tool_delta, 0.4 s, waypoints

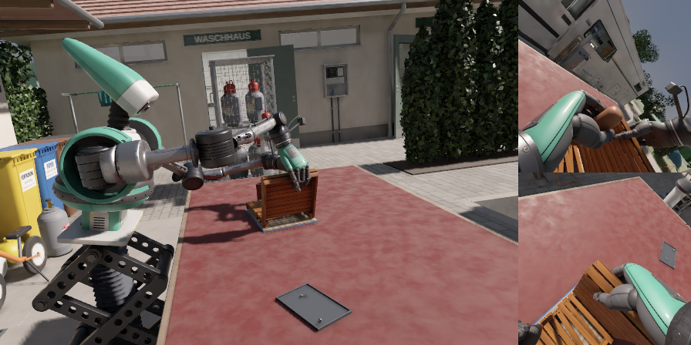R 107 318 1187, -2 92 39, 54 34 -77, 0, tips 25 44 125, 20 66 123, 4 50 125, -12 53 120, -28 103 103. L 112 283 1317, 0 -1 -100, -100 -1 0, 20, tips 14 -27 125, 21 -63 126, 4 -63 125, -13 -64 122, -27 -69 110. Base. Camera 481, -2 22 97, 100 9 0

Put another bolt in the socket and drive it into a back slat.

R500502502494498500500t497544472i500489498m501484492r500500500l500500500 L500500499500500499485t501496499i500500499m500500500r500501499l500504500 B500500500
